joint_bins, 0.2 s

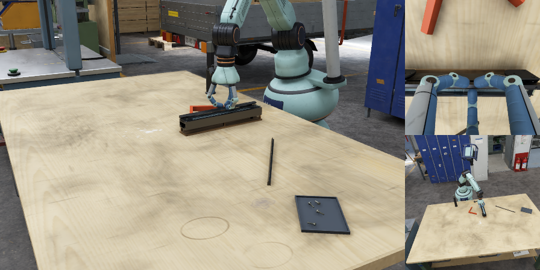R joints -32 29 94 -8 48 -118, 430 276 56, 1 1 -100, -90 43 0, 13, tips 0 -15 132, 11 5 132, -14 8 133. Torso joints 155. Base. Camera 1154 1549 489, -42 -84 -34, -89 45 -1

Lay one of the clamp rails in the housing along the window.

128 128 128 128 128 127 1 128 128 128 128 128 128 128 128 128 128 128 128 128
